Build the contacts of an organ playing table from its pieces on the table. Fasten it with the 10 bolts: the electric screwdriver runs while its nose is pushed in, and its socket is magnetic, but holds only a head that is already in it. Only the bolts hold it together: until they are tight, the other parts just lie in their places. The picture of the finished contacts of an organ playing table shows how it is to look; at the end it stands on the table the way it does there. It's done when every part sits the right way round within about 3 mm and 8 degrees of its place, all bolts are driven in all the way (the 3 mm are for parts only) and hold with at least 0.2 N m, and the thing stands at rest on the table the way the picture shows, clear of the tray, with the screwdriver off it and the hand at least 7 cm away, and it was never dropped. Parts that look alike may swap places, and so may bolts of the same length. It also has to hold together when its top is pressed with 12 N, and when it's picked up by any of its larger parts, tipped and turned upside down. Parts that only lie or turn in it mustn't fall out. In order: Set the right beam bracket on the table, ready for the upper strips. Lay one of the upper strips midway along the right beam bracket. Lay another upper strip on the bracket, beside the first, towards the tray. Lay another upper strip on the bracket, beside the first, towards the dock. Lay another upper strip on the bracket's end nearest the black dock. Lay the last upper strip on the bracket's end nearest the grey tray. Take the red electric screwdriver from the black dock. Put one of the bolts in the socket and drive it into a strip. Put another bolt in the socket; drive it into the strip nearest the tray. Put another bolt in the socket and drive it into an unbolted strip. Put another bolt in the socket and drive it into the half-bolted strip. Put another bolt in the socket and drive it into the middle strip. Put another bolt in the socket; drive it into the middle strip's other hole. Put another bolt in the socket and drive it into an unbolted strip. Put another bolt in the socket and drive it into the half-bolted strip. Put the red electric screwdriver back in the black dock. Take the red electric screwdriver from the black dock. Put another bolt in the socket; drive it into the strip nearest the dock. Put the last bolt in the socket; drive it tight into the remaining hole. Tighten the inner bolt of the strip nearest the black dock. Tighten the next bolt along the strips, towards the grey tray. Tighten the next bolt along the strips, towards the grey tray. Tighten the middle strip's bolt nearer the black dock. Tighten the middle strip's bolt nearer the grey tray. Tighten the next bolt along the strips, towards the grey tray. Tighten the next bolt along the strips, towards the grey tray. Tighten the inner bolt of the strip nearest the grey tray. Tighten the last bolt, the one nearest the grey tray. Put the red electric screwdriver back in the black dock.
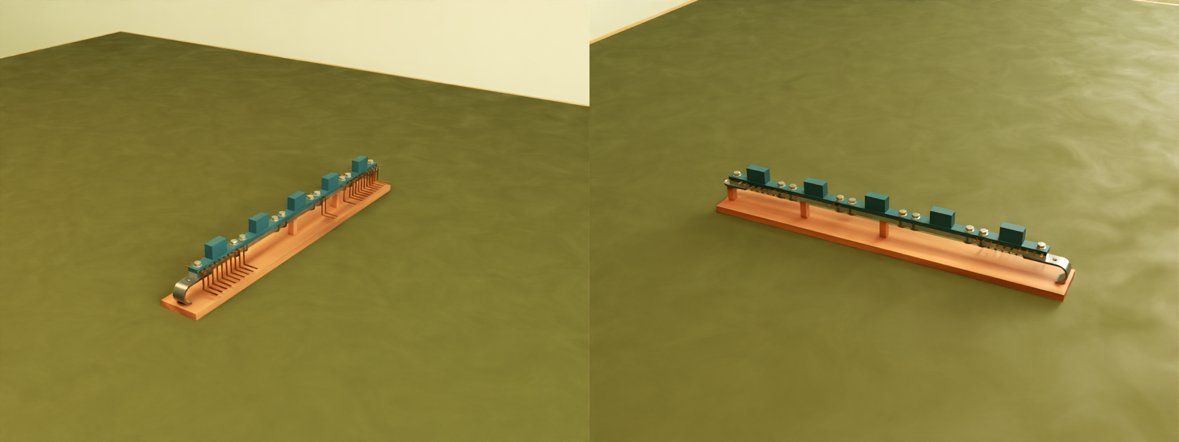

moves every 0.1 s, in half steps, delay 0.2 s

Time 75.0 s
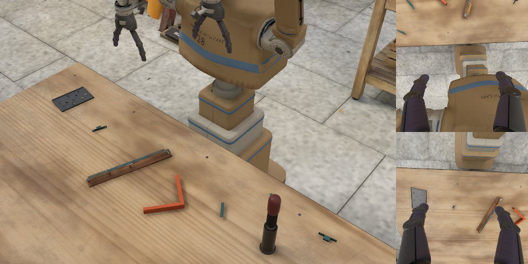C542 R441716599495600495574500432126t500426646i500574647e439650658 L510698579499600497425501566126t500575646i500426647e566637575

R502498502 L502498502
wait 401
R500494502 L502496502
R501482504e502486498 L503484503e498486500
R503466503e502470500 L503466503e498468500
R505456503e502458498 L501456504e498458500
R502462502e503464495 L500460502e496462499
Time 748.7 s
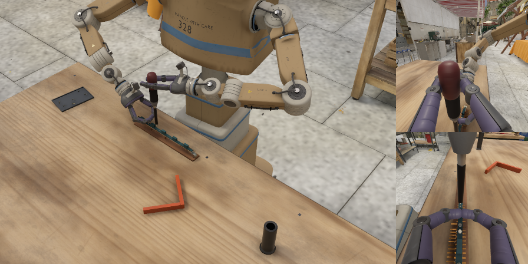C542 R450779575561556444432500426000t500493629i500504630e389721666 L457732580410506543543497590012t500492650i500464657e577722536

L504508499t507452461i493561483
L502504500500500500500t507452461i493561483
L502500502t507452461i493561483
Lt507452461i493561483
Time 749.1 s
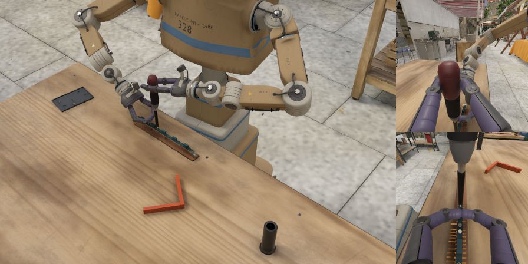C542 R450779575561556444432500426000t500493629i500504630e389721666 L457734580410506543543497590012t500492650i500464657e577723537

Lt507452461i493561484
Lt507452461i493561484
Lt507452461i493561484
Lt507452461i493562483
Lt507452461i493562483
Lt507452461i493562483
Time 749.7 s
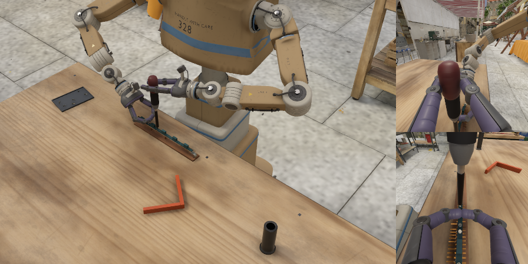C542 R450779575561556444432500426000t500493629i500504630e389721666 L457734580410506543543497590013t500492650i500462657e577723537

Lt507452461i493562483
Lt507452461i493561483
Lt507452461i493561483
Lt507452461i493561483
Lt507452461i493561483
Lt507452461i493561483
Lt507452461i493561483
Lt507452461i493561484
Lt507452461i493561484
Lt507452461i493561484
Lt507452461i493562483
Lt507452461i493562483
L500500500t507452461i493562483
L500504498t507452461i493562483
L502502500t507452461i493561483
L503498503t507452461i493561483
Lt507452461i493561483
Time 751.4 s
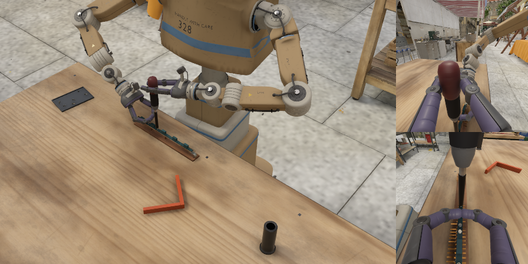C542 R450779575561556444432500426000t500493629i500504630e389721666 L457735579410506543543497590012t500492650i500464657e577723537

Lt507452461i493561483
Lt507452461i493561483
L500496500t507452461i493561483
Lt507452461i493561484
Lt507452461i493561484
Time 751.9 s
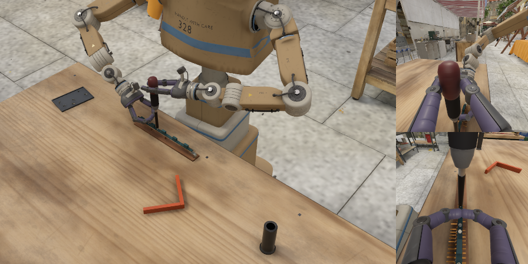C542 R450779575561556444432500426000t500493629i500504630e389721666 L457735579410506543543497590012t500492650i500464657e577723537

Lt507452461i493561484
Lt507452461i493562484
Lt507452461i493562483
Lt507452461i493562483
Lt507452461i493563483
Lt507452461i493562483
Lt507452461i493561483
Lt507452461i493561483
Lt507452461i493561483
Lt507452461i493561483
Lt507452461i493561483
Lt507452461i493561483
Lt507452461i493561483
Lt507452461i493561483
Lt507452461i493561483
Lt507452461i493561484
Lt507452461i493561484
Lt507452461i493561484
Lt507452461i493562483
Lt507452461i493562483
Lt507452461i493562483
Lt507452461i493562483
Lt507452461i493561483
Lt507452461i493561483
Lt507452461i493561483
Lt507452461i493561483
Lt507452461i493561483
Lt507452461i493561483
Lt507452461i493561483
Lt507452461i493561483
Lt507452461i493561484
Lt507452461i493561484
Lt507452461i493561484
Lt507452461i493562483
Lt507452461i493562483
Lt507452461i493562483
Lt507452461i493562483
Lt507452461i493561483
Lt507452461i493561483
Lt507452461i493561483
Lt507452461i493561483
L502498502t507452461i493561483
L502502502t507452461i493561483
L502504502t507452461i493561483
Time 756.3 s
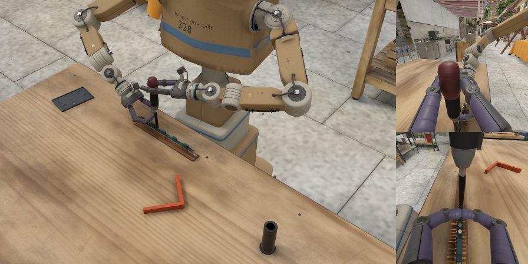C542 R450779575561556444432500426000t500493629i500504630e389721666 L457735579410506543543497590012t500492650i500464657e577723537

Lt507452461i493561484
Lt507452461i493561484
Lt507452461i493561484
Lt507452461i493562483
Lt507452461i493562483
Lt507452461i493562483
Lt507452461i493562483
Lt507452461i493561483
Lt507452461i493561483
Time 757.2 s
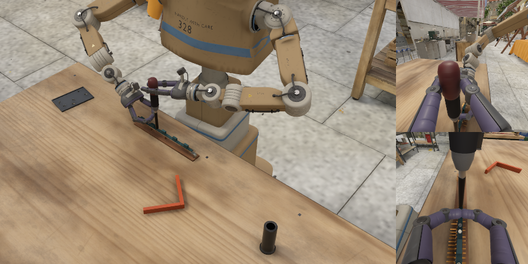C542 R450779575561556444432500426000t500493629i500504630e389721666 L457736579410506543543497590012t500492650i500464657e577724538

Lt507452461i493561483
Lt507452461i493561483
Lt507452461i493561483
Lt507452461i493561483
Lt507452461i493561483
Lt507452461i493561484
Lt507452461i493561484
Lt507452461i493561484
Lt507452461i493562483
Lt507452461i493562483
Lt507452461i493562483
Lt507452461i493562483
L500498502t507452461i493561483
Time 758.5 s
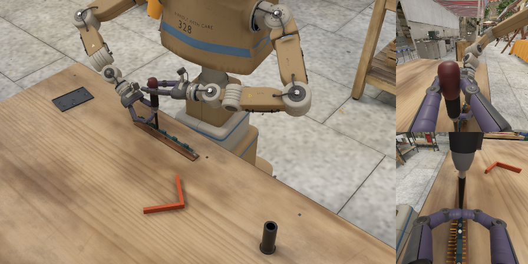C542 R450779575561556444432500426000t500493629i500504630e389721666 L457736579410506543543497590012t500492650i500463657e577724537

L500502502t507452461i493561483
L502506502t507452461i493561483
L502508502t507452461i493561483
L502508502t507452461i493561483
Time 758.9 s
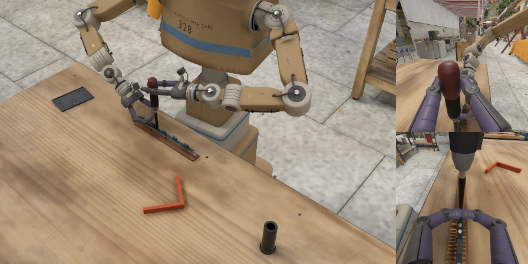C542 R450779575561556444432500426000t500493629i500504630e389721666 L457736579410506543543497590012t500492650i500464657e577724538

Lt507452461i493561483
Lt507452461i493561483
Lt507452461i493561484
Lt507452461i493561484
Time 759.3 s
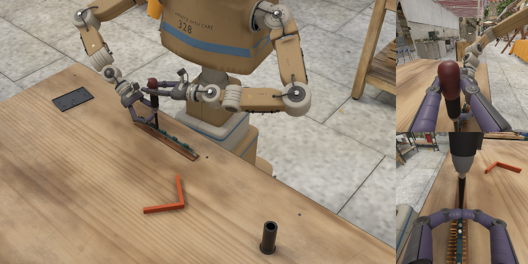C542 R450779575561556444432500426000t500493629i500504630e389721666 L457737579410505543543497590012t500492650i500464657e577724538

Lt507452461i493561484
Lt507452461i493562483
Lt507452461i493562483
Lt507452461i493562483
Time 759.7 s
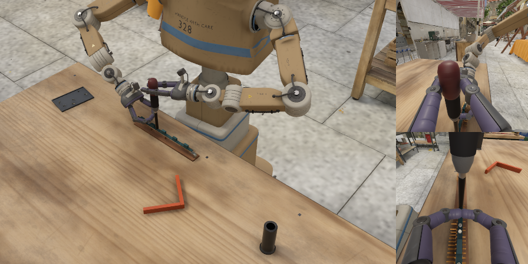C542 R450779575561556444432500426000t500493629i500504630e389721666 L457737579410506543543498590013t500492650i500462657e577724538

Lt507452461i493562483
Lt507452461i493561483
Lt507452461i493561483
Lt507452461i493561483
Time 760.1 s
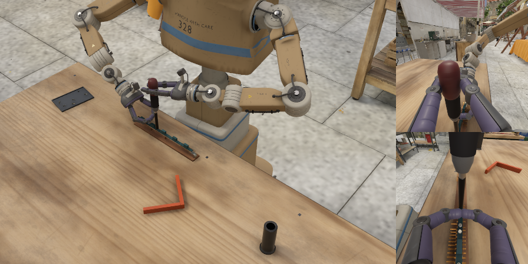C542 R450779575561556444432500426000t500493629i500504630e389721666 L457737579410506543543497590012t500492650i500464657e577724538

Lt507452461i493561483
Lt507452461i493561483
Lt507452461i493561483
Lt507452461i493561483
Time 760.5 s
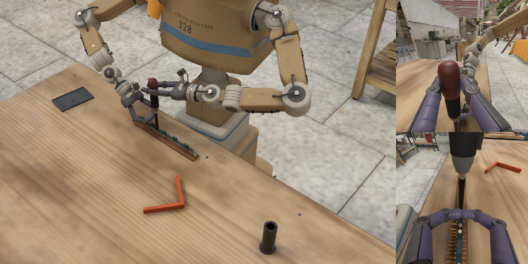C542 R450779575561556444432500426000t500493629i500504630e389721666 L457737579410506543543497590012t500492650i500464657e577724538

Lt507452461i493561484
Lt507452461i493561484
Lt507452461i493561484
Lt507452461i493562483
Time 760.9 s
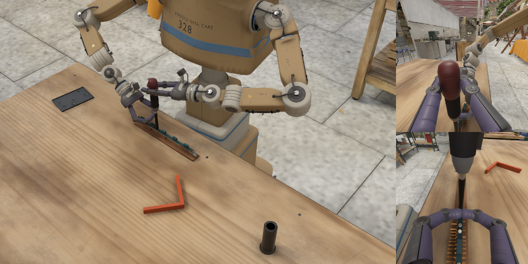C542 R450779575561556444432500426000t500493629i500504630e389721666 L457737579410506543543497590012t500492650i500464657e577724538

Lt507452461i493562483
Lt507452461i493562483
Lt507452461i493562483
Lt507452461i493561483
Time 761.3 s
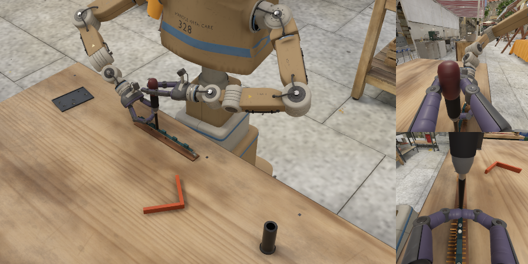C542 R450779575561556444432500426000t500493629i500504630e389721666 L457737579410506543543497590012t500492650i500463657e577724538

Lt507452461i493561483
Lt507452461i493561483
L505500497503500503500t507452461i493561483
L514496489508500507500t507452461i493561483
L526496478515500515500t507452461i493561483
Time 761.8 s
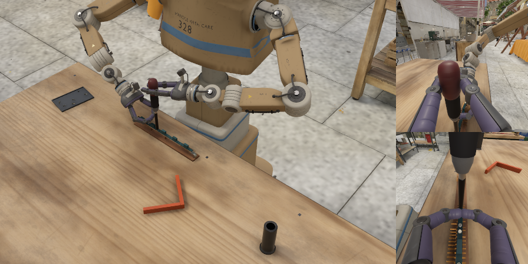C542 R450779575561556444432500426000t500493629i500504630e389721666 L457737579410505543543497590012t500492650i500464657e577724538

L540500467521500522500t507452461i493561483
L547504459524500528500t507452461i493561484
L548508457527500529500t507452461i493561484
L545512462524500528500t507452461i493561484
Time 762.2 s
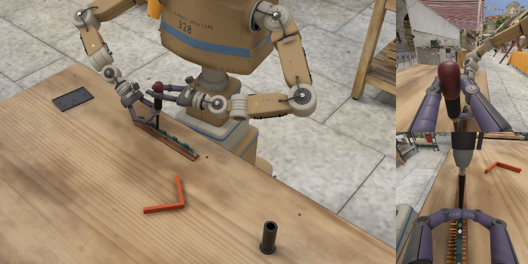C542 R450779575561556444432500426000t500493629i500504630e389721666 L463736574410489543544492590012t500492650i500464657e583728540

L540514467522500526500t507452461i493562483
L526504478514500517500t507452461i493562483
L509486494503500503500t507452461i493562483e500496498
L486470513492500491500t507452461i493562483
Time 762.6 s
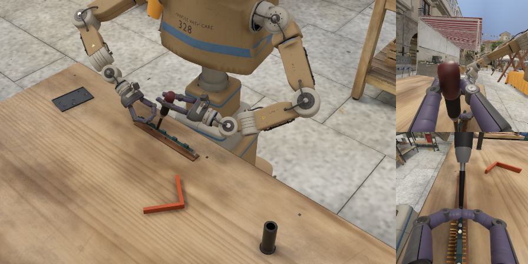C542 R451779575561556444432500426000t500493629i500504630e389721666 L473738565415466539546486588013t500492650i500463657e588735547

L466462532481500479500t507452461i493561483
L454462544476500472500t507452461i493561483
L451464549473500471500t507452461i493561483
L452472551471500471500t507452461i493561483
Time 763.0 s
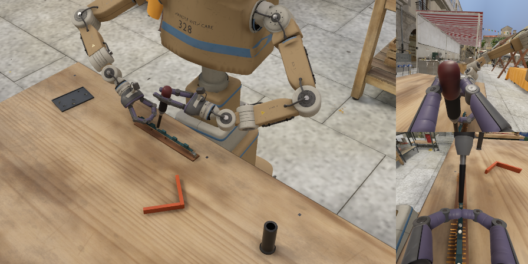C542 R451779575561556444432500426000t500493629i500504630e389721666 L468733569412477541545488589012t500492650i500464657e588732544

L453480549471500471500t507452461i493561483e444456467
L467488536479500480500t507452461i493561483
L487492517490500490500t507452461i493561483
Lt507452461i493561484
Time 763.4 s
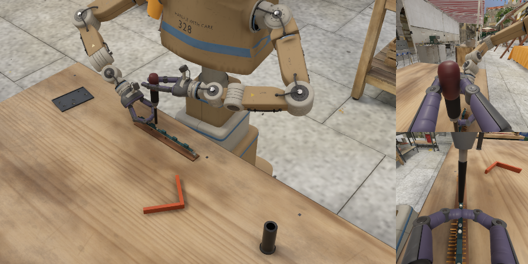C542 R450779575561556444432500426000t500493629i500504630e389721666 L457730579410502543543496590012t500492650i500464657e579723538

Lt507452461i493561484
Lt507452461i493561484
Lt507452461i493562483
Lt507452461i493562483
Lt507452461i493562483
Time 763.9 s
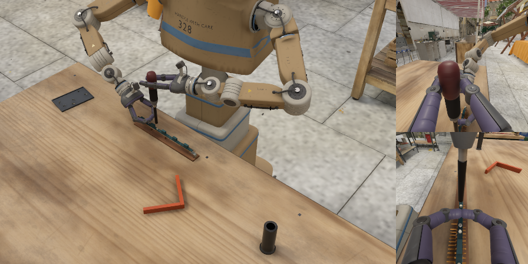C542 R450779575561556444432500426000t500493629i500504630e389721666 L457730580410506543543497590013t500492650i500462657e576721536

Lt507452461i493562483
Lt507452461i493561483
Lt507452461i493561483
Lt507452461i493561483
Lt507452461i493561483
Lt507452461i493561483
Lt507452461i493561483
Lt507452461i493561483
Lt507452461i493561483
Lt507452461i493561484
Lt507452461i493561484
Lt507452461i493561484
Lt507452461i493562483
Lt507452461i493562483
Lt507452461i493562483
Lt507452461i493562483
Lt507452461i493561483
Lt507452461i493561483
Lt507452461i493561483
Lt507452461i493561483
Lt507452461i493561483
Lt507452461i493561483
Lt507452461i493561483
Lt507452461i493561484
Lt507452461i493561484
Lt507452461i493561484
Lt507452461i493562483
Lt507452461i493562483
Lt507452461i493562483
Lt507452461i493562483
Lt507452461i493561483
Lt507452461i493561483
Lt507452461i493561483
Lt507452461i493561483
Lt507452461i493561483
Lt507452461i493561483
Lt507452461i493561483
Lt507452461i493561483
Lt507452461i493561484
Lt507452461i493561484
Lt507452461i493561484
Lt507452461i493562483
Lt507452461i493562483
Lt507452461i493562483
Lt507452461i493562483
Lt507452461i493561483
Lt507452461i493561483
Lt507452461i493561483
Lt507452461i493561483
Lt507452461i493561483
Lt507452461i493561483
Lt507452461i493561483
Lt507452461i493561484
Lt507452461i493561484
Lt507452461i493561484
Lt507452461i493562483
Lt507452461i493562483
Lt507452461i493562483
Lt507452461i493562483
Lt507452461i493561483
Lt507452461i493561483
Lt507452461i493561483
Lt507452461i493561483
Lt507452461i493561483
Lt507452461i493561483
Lt507452461i493561483
Lt507452461i493561483
Lt507452461i493561484
Lt507452461i493561484
Lt507452461i493561484
Lt507452461i493562483
Lt507452461i493562483
Lt507452461i493562483
Lt507452461i493562483
Lt507452461i493561483
Lt507452461i493561483
Lt507452461i493561483
Lt507452461i493561483
Lt507452461i493561483
Lt507452461i493561483
Lt507452461i493561483
Lt507452461i493561483
Lt507452461i493561484
Lt507452461i493561484
Lt507452461i493561484
Lt507452461i493562483
Lt507452461i493562483
Lt507452461i493562483
Lt507452461i493562483
Lt507452461i493561483
Lt507452461i493561483
Lt507452461i493561483
Lt507452461i493561483
Lt507452461i493561483
Lt507452461i493561483
Lt507452461i493561483
Lt507452461i492561484
Lt507452461i492561484
Lt507452461i492561484
Lt507452461i492562483
Lt507452461i493562483
Lt507452461i493562483
Lt507452461i493562483
Lt507452461i493561483
Lt507452461i493561483
Lt507452461i493561483
Lt507452461i493561483
Lt507452461i492561483
Lt507452461i492561483
Lt507452461i492561483
Lt507452461i492561483
Lt507452461i492561484
Lt507452461i492561484
Lt507452461i492561484
R495492507498500502500t500501499i500498498 L500492502t507452461i492562483
R489486515497498505500t500497500i500504500 L500486502t507452461i492562483
R477480525491490514500t500493501i500509501 L502476502t507452461i492562483
R464478534483480526500t500492501i500510501 L502468502t507452461i492562483
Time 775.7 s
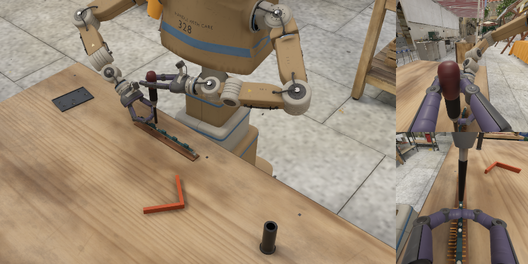C542 R450778576561556444432499426000t500493629i500504630e389721666 L456730580410506543543497590013t500492650i500463657e576721536

R459480537474470542500e480452521 L502470502t507452461i492561483
R458488535468460554500i500504500 L502476502t507452461i492561483
R458492533463452559500 L502484502t507452461i492561483
R458494535465446558500 Lt507452461i492561483
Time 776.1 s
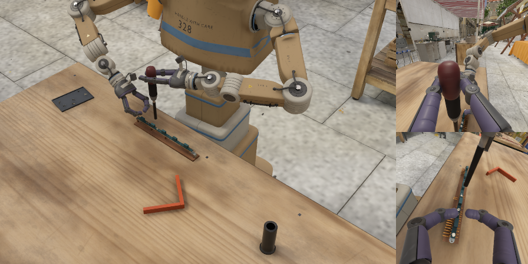C542 R443773582556562445448474418012t500485630i500514630e385714672 L457725580410506543543497590012t500492650i500464657e576719535

R458494535467444558500 Lt507452461i492561483
R458494535467442558500 Lt507452461i492561483
R460494535469442556500 Lt507452461i492561483
R460494535471440555500 Lt507452461i492561484
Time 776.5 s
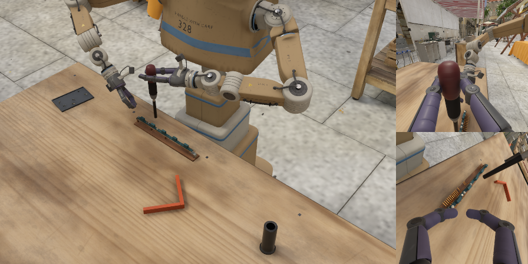C542 R435771589549570448499441419014t500484630i500515630e383706675 L457723580410506543543497590012t500492650i500464657e576718535

R460494535472436553500e495462503 Lt507452461i492561484
R462494535476434552500 Lt507452461i492561484
R460492535476432550500 Lt507452461i492562483
R460492535477432548500 Lt507452461i492562483
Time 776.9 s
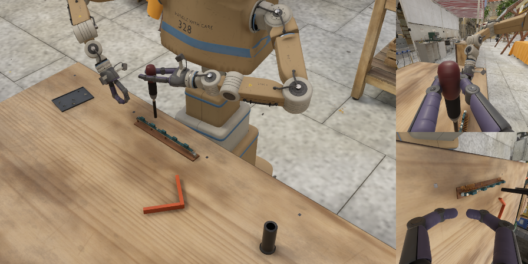C542 R429770597542577452555437445014t500484630i500515630e381699678 L457724580410506543543497590013t500492650i500463657e576718535

R460494535481430545500 Lt507452461i492562483
R460494535483428545500 Lt507452461i492562483
R460496535485426544500 Lt507452461i492561483
R462496535484426542500e502472498 Lt507452461i492561483
